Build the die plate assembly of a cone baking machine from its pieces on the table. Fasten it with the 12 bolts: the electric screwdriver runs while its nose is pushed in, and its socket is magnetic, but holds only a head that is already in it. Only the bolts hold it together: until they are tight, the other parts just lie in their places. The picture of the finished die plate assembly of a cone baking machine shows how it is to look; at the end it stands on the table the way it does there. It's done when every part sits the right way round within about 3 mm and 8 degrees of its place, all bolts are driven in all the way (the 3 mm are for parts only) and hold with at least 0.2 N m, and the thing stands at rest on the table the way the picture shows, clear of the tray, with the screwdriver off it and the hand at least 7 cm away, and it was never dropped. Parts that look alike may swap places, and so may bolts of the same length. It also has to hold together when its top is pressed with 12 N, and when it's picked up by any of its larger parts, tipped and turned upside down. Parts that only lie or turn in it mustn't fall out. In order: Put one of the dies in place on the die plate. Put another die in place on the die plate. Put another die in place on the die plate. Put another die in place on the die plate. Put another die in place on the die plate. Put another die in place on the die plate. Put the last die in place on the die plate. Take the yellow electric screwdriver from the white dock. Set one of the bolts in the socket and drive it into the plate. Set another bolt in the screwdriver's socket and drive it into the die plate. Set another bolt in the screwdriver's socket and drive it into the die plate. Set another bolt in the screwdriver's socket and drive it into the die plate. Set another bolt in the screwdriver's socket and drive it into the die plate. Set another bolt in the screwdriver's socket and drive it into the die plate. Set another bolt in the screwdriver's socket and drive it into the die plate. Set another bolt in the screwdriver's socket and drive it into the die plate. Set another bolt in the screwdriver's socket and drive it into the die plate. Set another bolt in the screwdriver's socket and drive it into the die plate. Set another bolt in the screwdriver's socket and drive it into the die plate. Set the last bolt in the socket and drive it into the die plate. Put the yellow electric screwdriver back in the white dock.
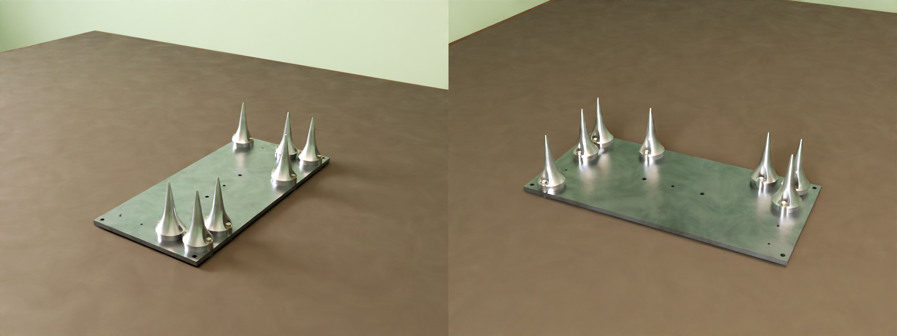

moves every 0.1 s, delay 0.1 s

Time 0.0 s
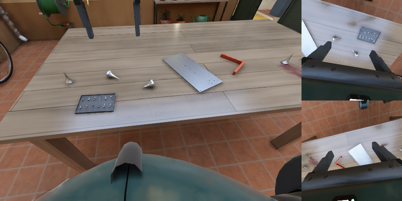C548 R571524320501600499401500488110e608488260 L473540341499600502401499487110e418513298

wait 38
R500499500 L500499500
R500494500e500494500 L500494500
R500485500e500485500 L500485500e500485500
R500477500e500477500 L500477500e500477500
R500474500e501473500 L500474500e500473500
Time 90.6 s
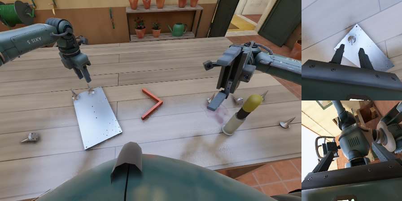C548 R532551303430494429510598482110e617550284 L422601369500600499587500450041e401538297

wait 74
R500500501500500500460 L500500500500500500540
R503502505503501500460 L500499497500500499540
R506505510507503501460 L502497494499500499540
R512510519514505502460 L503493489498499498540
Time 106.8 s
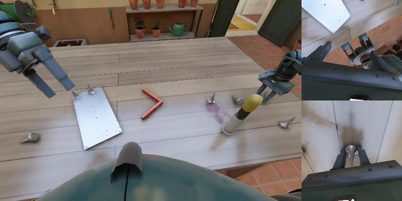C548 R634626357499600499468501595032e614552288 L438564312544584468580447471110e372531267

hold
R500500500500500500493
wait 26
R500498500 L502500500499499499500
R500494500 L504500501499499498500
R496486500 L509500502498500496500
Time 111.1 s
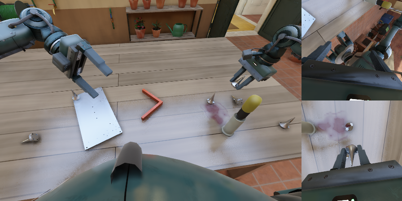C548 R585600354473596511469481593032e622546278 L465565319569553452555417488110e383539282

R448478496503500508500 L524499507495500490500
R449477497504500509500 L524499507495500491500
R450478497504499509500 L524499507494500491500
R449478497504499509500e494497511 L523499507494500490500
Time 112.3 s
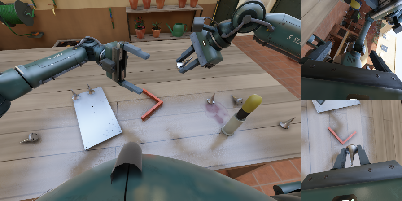C548 R519573349442578524477456587032e612544293 L493563328582507444517402512110e404556296

R459481497503500507500 L518500506495500492500
R469485497503500505500 L515499504497500494500
R479490497502500504500 L510499503498500496500
R489495499
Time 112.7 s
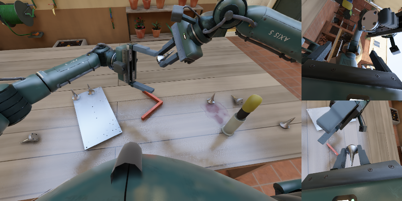C548 R503566348435571527481451585032e604544300 L500563330583495444507402518110e411561298

R496499500 L501500501499500499500
hold
R500500500
hold
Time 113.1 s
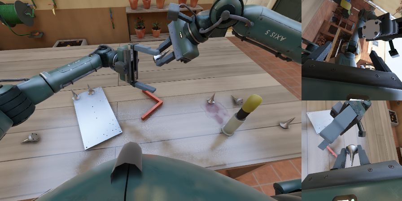C548 R501565348435571527482451585032e603544302 L501563331582493444506402520110e413562298

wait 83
R499502499 L498500498
R496506497498501499500 L493500496501500501500
R491512493495504497500 L485500492502500503500
R485518489492506495500e486496511 L476499488502500504500
R480524485489509493500 L468498483503500505500
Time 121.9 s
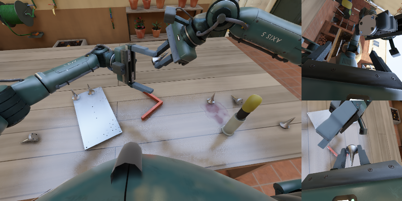C548 R499569346437574526484455588032e600543304 L497563328583497444508402518110e406561296

R476530482487511492500 L461499479504500506500
R474534481487513490500 L456500477505500507500
R474535481487514490500 L454499476505500507500
R474534480487514490500 L454499477505500507500e462484472
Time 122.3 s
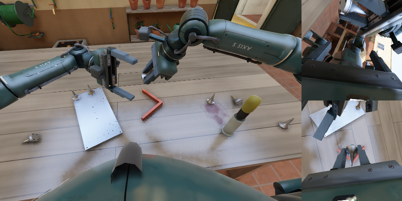C548 R490580339449583521493471596032e590544310 L483563321583506444516402513110e393558289

R474534479488515489500e457502517 L454499477504501507500
R474533479489515489500 L454498477504501507500
R473532478490515489500 L453497476505501507500e473485466
R473533478490515489500 L453498475505501508500
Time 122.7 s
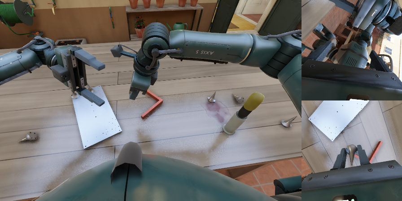C548 R479591331467593515511488599032e572542318 L463560311582518445526404507110e378550276

R473534480491516488500 L453500474504501508500
R475535481492516488500 L453501475504500507500
R476532482493515489500 L453499476505500507500
R480529484495512491500 L457500478504501507500
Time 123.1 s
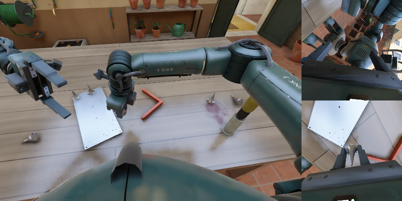C548 R468608322486599507532498595032e551548320 L444562301579530447536407500110e368547260

R484525487497509493500 L463500481503501506500
R490519492498506495500 L472499486503501504500
R495512496 L481498490502501503500
R498507498499501499500 L489499494
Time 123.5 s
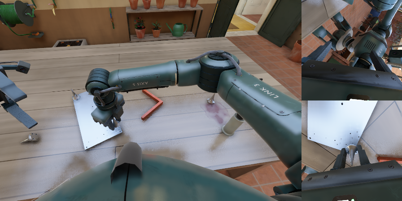C548 R461619317498600502545499589032e537553317 L428561293576539449543410495110e364544248

L496500498500500501500
R500500500500500500500 L499500500
hold
hold
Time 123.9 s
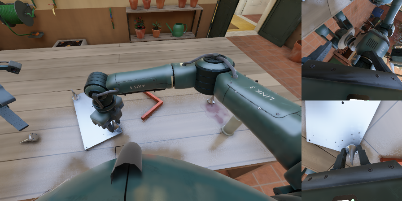C548 R460621316499600501546500589032e536554317 L425561291575541449545411494110e363543246

hold
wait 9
R500501499
R500503499
R500505499500499500500
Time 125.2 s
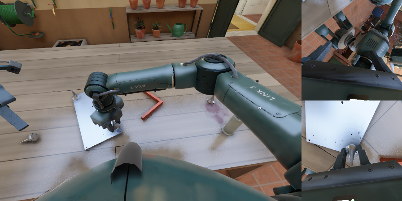C548 R460621316498600501546500589032e536554317 L425561291575541449545411494110e363543246

R500506500
R500506500
R500506500
R500504500
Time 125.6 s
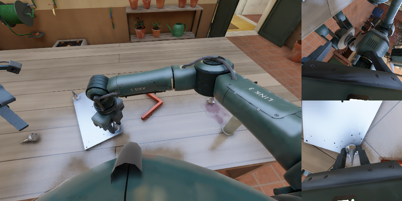C548 R460624316498600501545500589032e536556317 L425561291575541449545411494110e363543246

R500503500
R500500500
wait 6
R500500500500500500514
R500500500500500500509
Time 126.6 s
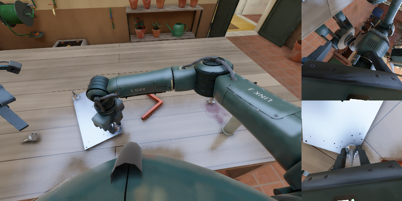C548 R460624316498600501545500589032e536556317 L425561291575541449545411494110e363543246

hold
hold
hold
R501496500
R501492500
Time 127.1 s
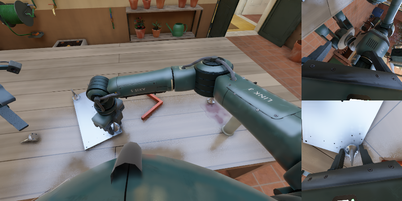C548 R460624316498600501545500589041e536556317 L425561291575541449545411494110e363543246

R500485500
R498479499
R498471500
R499468500
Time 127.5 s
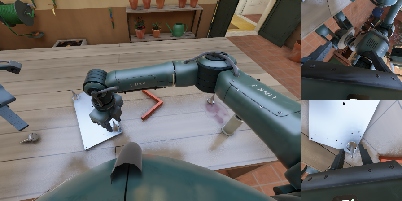C548 R460617316498600501545500589041e536553317 L425561291575541449545411494110e363543246

R500470500
R501476500
R501483500
R501490500
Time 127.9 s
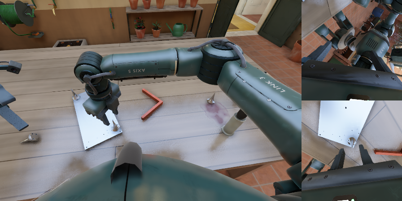C548 R460605316498600501545500589041e536547318 L425561291575541449545411494110e363543246

hold
hold
hold
R500500500
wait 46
B500498501
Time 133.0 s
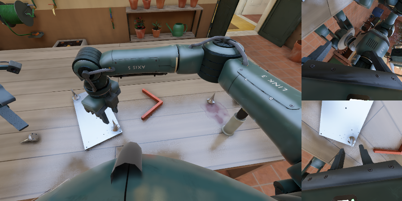C548 R460603316498600501545500589041e537545318 L425561291575541449545411494110e363543246

B500494502
B501489504
B501484505
B501480507
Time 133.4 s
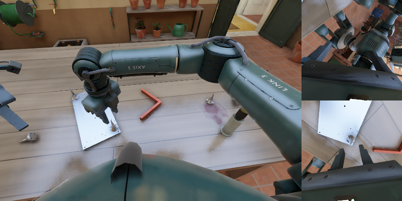C548 R460603316498600501545500589041e536545318 L425561291575541449545411494110e363543246

B501476509
B501473510
B502469511
B502467511
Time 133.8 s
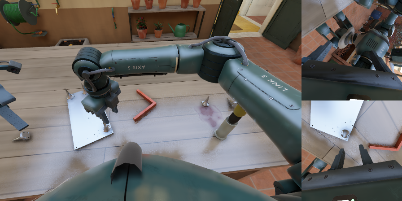C548 R460603316498600501545500589041e535545318 L425561291575541449545411494110e362543246

B502464513
B502463513
B502462514
B502461514
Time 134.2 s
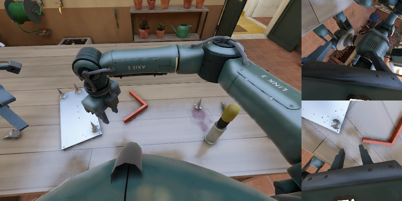C548 R460603316498600501545500589041e535545318 L425561291575541449545411494110e362543246

B502461514
B503461514
B503462513
B502464513
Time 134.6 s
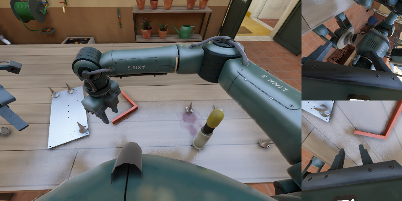C548 R460603316498600501545500589041e537545318 L425561291575541449545411494110e363543246

B502466512
B502469511
B502471510
B501475509
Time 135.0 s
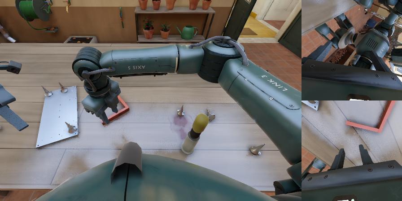C548 R460603316498600501545500589041e535545318 L425561291575541449545411494110e362543246

B501479508
B501483506
B500487505
B500492503
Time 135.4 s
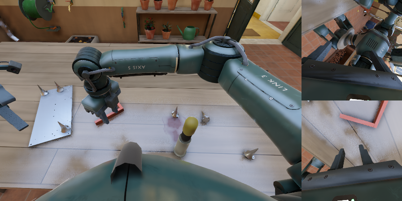C548 R460603316498600501545500589041e536545318 L425561291575541449545411494110e363543246

hold
hold
hold
hold
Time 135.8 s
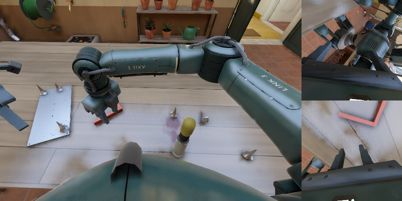C548 R460603316498600501545500589041e537545318 L425561291575541449545411494110e364543246

hold
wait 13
R503500500500501500511
R508500501500503500500
R516500502500505500500
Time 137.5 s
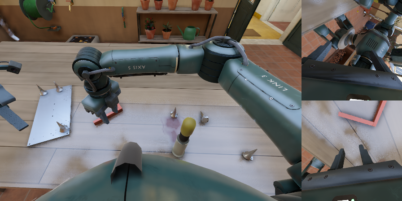C548 R461603316498600501545500589045e537545318 L425561291575541449545411494110e363543246

R525500503500509500500
R534500504500512500500
R542500505500515500500
R547500505500517500500
